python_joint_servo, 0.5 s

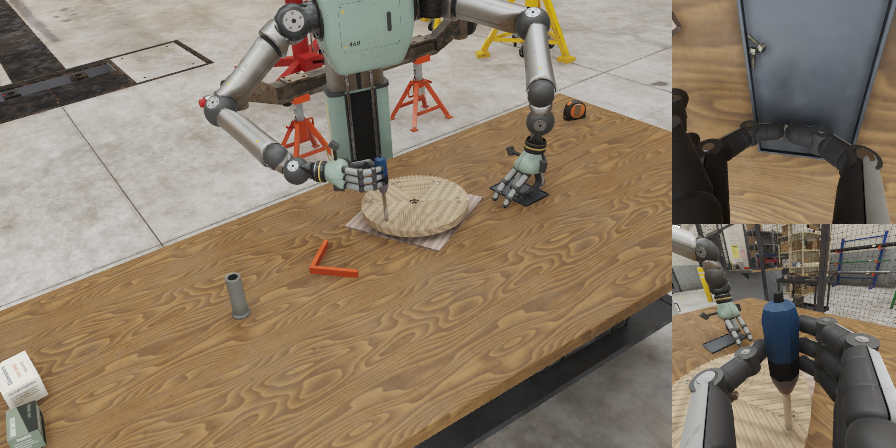R joints 25 56 -46 96 -8 31 140, 606 -150 955, 50 87 0, 87 -50 2, 25, tips 0 -23 145, 23 20 147, 0 19 146, -23 19 146. L joints 81 39 -107 69 -60 10 44, 608 285 767, 2 -18 -98, -22 96 -18, 1, tips 0 11 129, 23 -91 138, 0 -8 131, -23 -92 137. Torso joints 723. Base. Camera 2112 -591 1801, -83 17 -53, 27 96 -11
right.servo_j([0.433, 0.969, -0.811, 1.680, -0.148, 0.534, 2.449])
right.gripper.move(0.025)
right.move_thumb(0.000, -0.023, 0.145)
right.move_index(0.023, 0.020, 0.147)
right.move_middle(0.000, 0.019, 0.146)
right.move_ring(-0.023, 0.019, 0.146)
left.servo_j([1.421, 0.685, -1.873, 1.204, -1.041, 0.169, 0.773])
left.gripper.move(0.001)
left.move_thumb(0.000, 0.011, 0.129)
left.move_index(0.023, -0.091, 0.138)
left.move_middle(0.000, -0.008, 0.131)
left.move_ring(-0.023, -0.092, 0.137)
torso.move(0.723)
base.move(0.000, 0.000, 0.000)

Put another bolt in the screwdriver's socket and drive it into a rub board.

right.servo_j([0.430, 0.968, -0.817, 1.671, -0.153, 0.533, 2.445])
right.gripper.move(0.010)
right.move_thumb(0.000, 0.009, 0.130)
right.move_index(0.023, 0.002, 0.140)
right.move_middle(0.000, 0.001, 0.139)
right.move_ring(-0.023, 0.000, 0.139)
left.servo_j([1.420, 0.689, -1.875, 1.212, -1.044, 0.159, 0.776])
left.gripper.move(0.004)
left.move_thumb(0.000, 0.013, 0.129)
left.move_index(0.023, -0.091, 0.137)
left.move_middle(0.000, -0.010, 0.131)
left.move_ring(-0.023, -0.093, 0.137)
